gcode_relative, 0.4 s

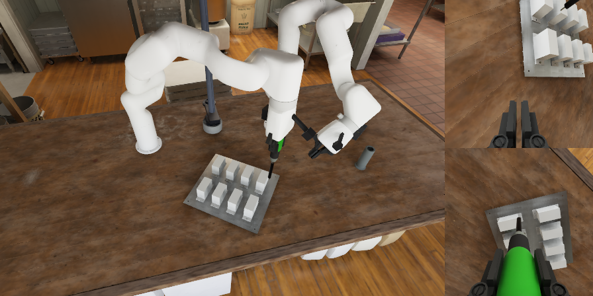R 467 127 1065, 4 4 -100, 62 -78 0, 34. L 396 345 895, 10 -70 -71, -56 -63 54, 5. Camera 989 -172 1624, -68 16 -71, 22 98 0

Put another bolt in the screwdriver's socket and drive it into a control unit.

T1 G91 G1 X-9.3 Y-15.6 Z-1.9 A0.0 B-0.1 C8.4 S0.0
T2 G91 G1 X-28.8 Y47.0 Z1.6 A4.1 B12.0 C15.9 S7.5
